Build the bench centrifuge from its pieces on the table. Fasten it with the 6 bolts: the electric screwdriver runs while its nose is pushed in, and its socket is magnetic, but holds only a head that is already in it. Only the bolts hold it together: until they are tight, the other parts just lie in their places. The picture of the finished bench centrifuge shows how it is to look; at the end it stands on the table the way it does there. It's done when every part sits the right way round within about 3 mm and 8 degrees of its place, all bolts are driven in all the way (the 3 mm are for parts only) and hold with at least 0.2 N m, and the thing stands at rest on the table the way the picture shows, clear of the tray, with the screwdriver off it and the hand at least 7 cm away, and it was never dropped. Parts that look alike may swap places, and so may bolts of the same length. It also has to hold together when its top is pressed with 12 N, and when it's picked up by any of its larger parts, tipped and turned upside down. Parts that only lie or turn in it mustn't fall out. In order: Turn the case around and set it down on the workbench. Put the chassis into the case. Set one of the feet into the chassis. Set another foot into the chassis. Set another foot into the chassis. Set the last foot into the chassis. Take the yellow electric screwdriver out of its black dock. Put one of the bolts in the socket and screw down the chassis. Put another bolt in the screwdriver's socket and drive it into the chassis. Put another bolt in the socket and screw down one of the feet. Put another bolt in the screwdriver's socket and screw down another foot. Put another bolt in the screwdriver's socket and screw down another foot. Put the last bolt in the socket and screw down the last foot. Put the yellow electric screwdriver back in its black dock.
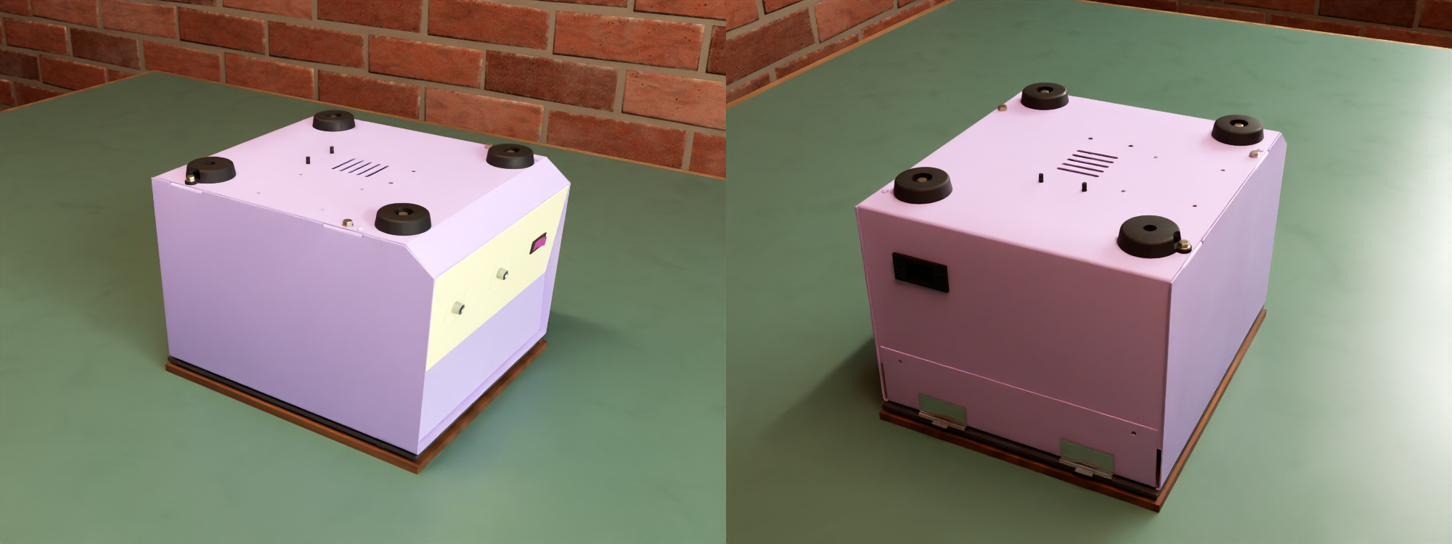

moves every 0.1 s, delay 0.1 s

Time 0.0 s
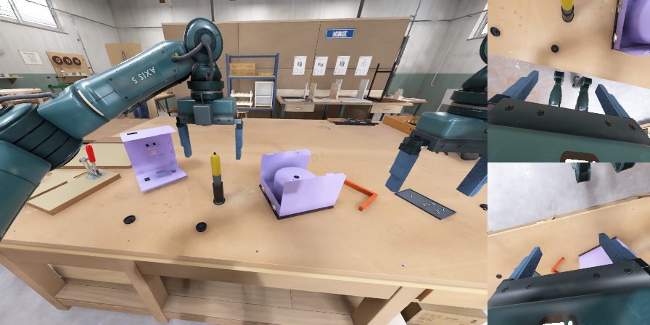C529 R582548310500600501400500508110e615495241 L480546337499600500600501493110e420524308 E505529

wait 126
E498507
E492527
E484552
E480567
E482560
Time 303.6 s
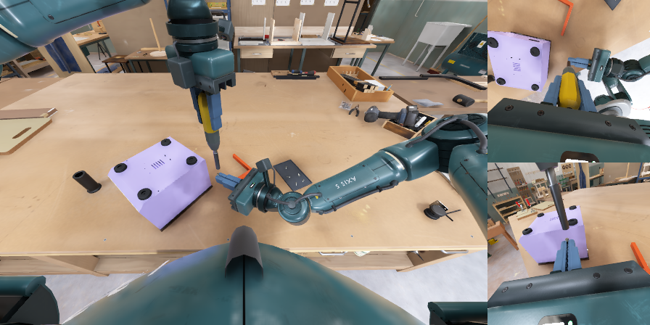C546 R481593322418521554555500584002e592546304 L481550323500600500578500437029e412512301 E500546

R500500500500500500500
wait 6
L500501499
L500503499
L500504499
L500504499
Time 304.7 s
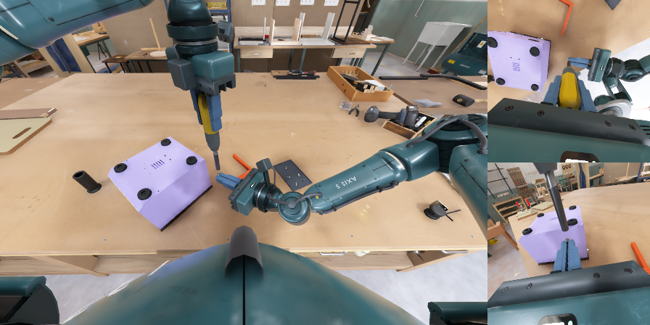C546 R481593322418521554555500584002e592546304 L481550323500600500578500437029e412513301 E500546

L500504499
L500504500
L500505500
L500505499
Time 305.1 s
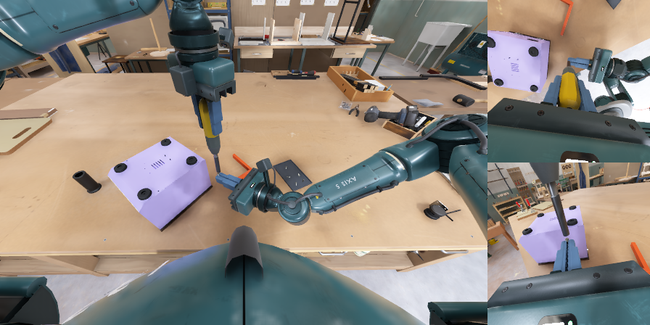C546 R481593322418521554555500584002e592546304 L481553323500600500578500437029e412514301 E500546

R500499500 L500503499
L500501500
L500501500
L500501500
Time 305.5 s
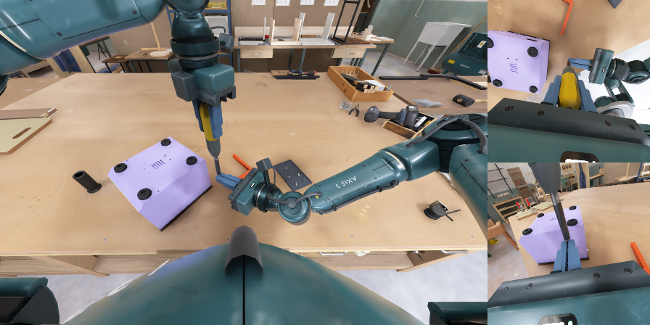C546 R481593322418521554555500584002e592546304 L481554322500600500578500437029e411515301 E500546

L500502500
L500499500
R500499500
hold
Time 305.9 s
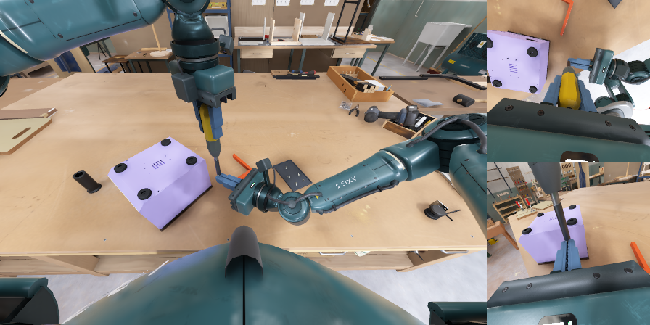C546 R481593322418521554555500584002e592546304 L481555322500600500578500437029e411515301 E500546

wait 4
L500500500
hold
L499500500
L498500499
L499500498
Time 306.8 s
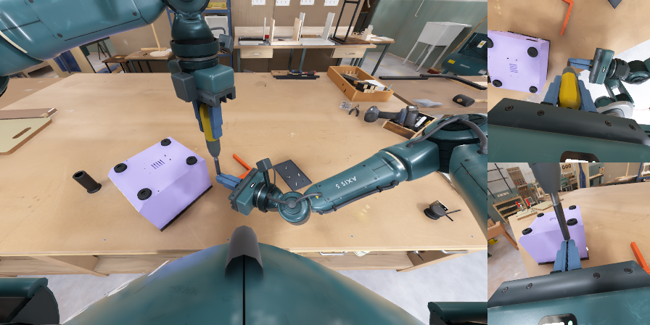C546 R481593322418521554555500584002e592546304 L481555322500600500578500437029e411515301 E500546

L501500498
L503500499
L504500501
L501500503
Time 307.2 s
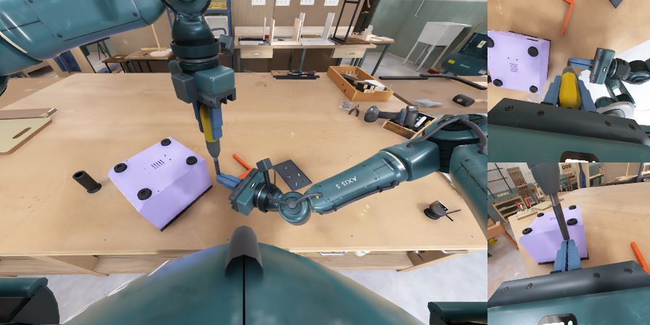C546 R481593322418521554555500584002e592546304 L481555322499600501578501437029e411515301 E500546

L499500503
L497500501
L497500498
L499500496
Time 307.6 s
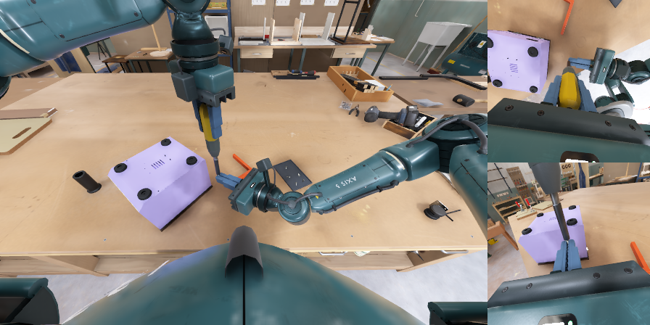C546 R481593322418521554555500584002e592546304 L481555323500600499578499437029e411515301 E500546

L502500496
L502500499
L501501502
hold
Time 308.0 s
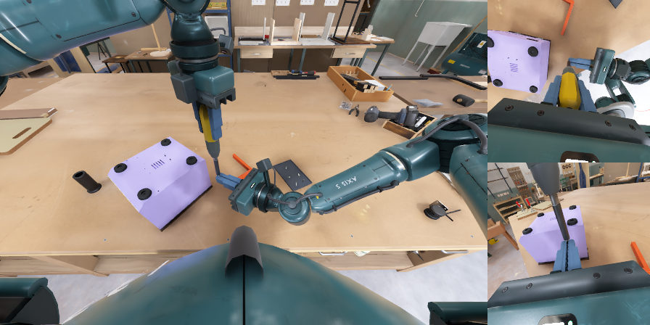C546 R481593321418521553555500584002e592546304 L481555322500600501578501437029e411515301 E500546

hold
hold
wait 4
L500500499500506500500
L500500500500524500500
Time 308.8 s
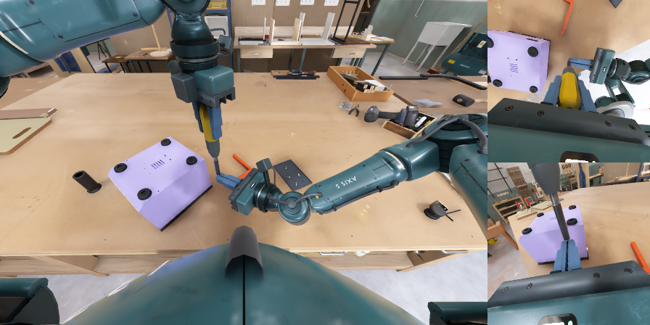C546 R481593322418521554555500584002e592546304 L481555322500600500578500437029e411515301 E500546

L500500500500541499500
L501500500500548499500e499500500
L501500499500549499500e499495498
L501499499500550499500
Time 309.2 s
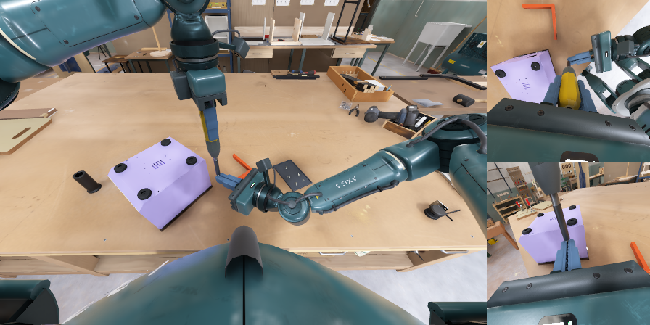C546 R481593322418521554555500584002e592546304 L481555323500600500538500407029e412517302 E500546

L501499500500549499500e500502500
L500499500500549499500e499497498
L501498500500544499500
L500499499500525499500
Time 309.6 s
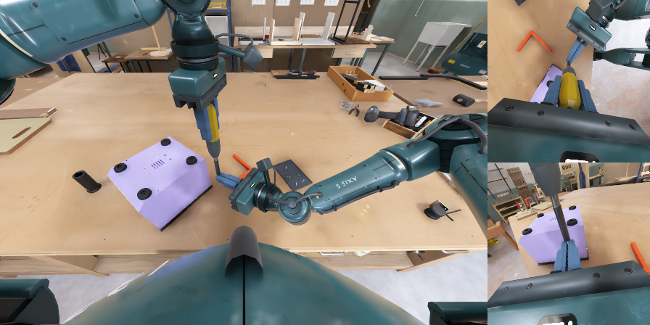C546 R481592322418521554555500584002e592546304 L482555323500600500466500406029e411516301 E500546

L500500500
L500500500500501500500
hold
hold
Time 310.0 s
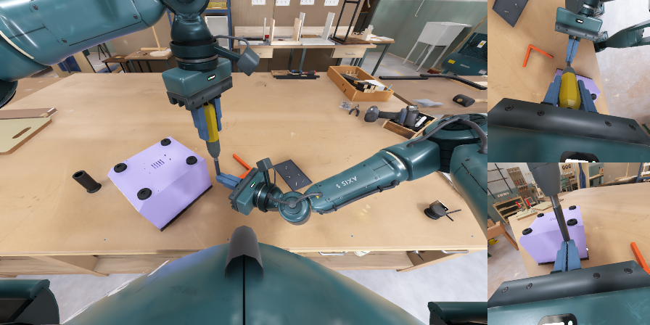C546 R481592322418521554555500584001e592546304 L482555323500600500446500416029e411517302 E500546

hold
hold
hold
hold
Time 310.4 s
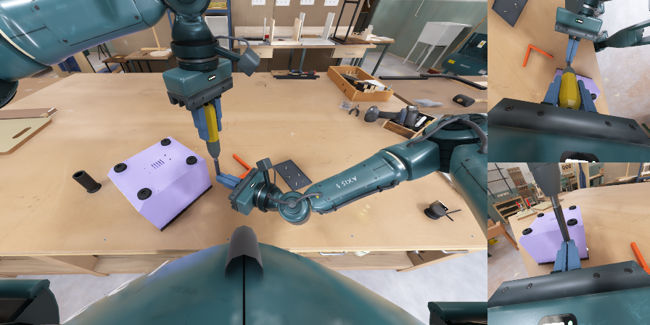C546 R481593322418521554555500584001e592546304 L482555323500600500446500416029e412517302 E500546

hold
hold
hold
hold
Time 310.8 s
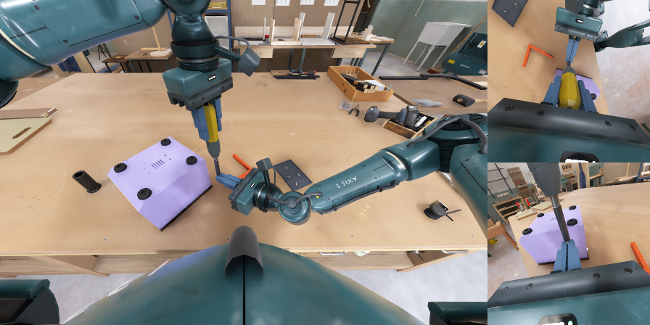C546 R481592322418521554555500584001e592546304 L482555323500600500446500416029e412517302 E500546

hold
hold
hold
hold
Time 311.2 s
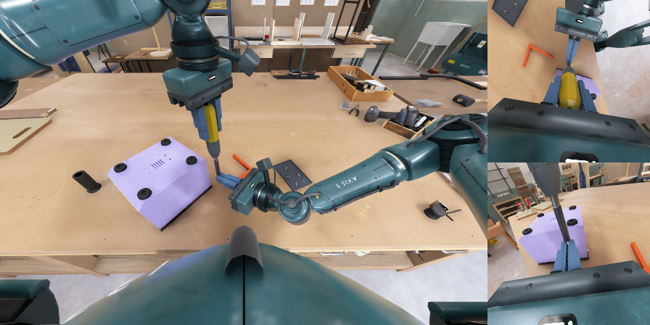C546 R481592322418521554555500584002e592546304 L482555323500600500446500416029e412517302 E500546

hold
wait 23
R500500500500500500514
R500500500500500500513
hold
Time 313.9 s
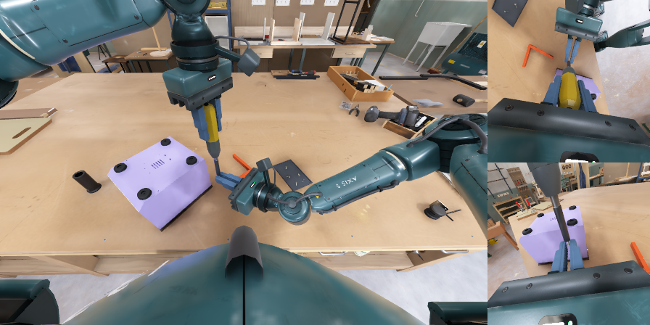C546 R481592322418521554555500584011e592546304 L482555323500600500446500416029e411517302 E500546

hold
R501500499
R504499497 L500497500
R510500497499498500500 L498494500
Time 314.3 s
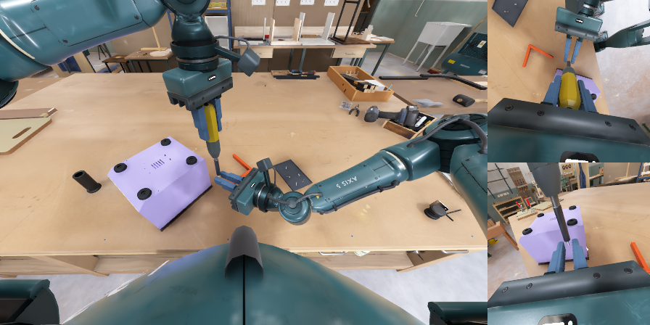C546 R482592321418521554555500584015e592546304 L482555323500600500446500416029e412517302 E500546

R520503501495493501500 L494490501e496493496
R527507506492489501504 L488489503e491490492
R528510508491489499500 L481492506
R525511508491490498500 L476496507
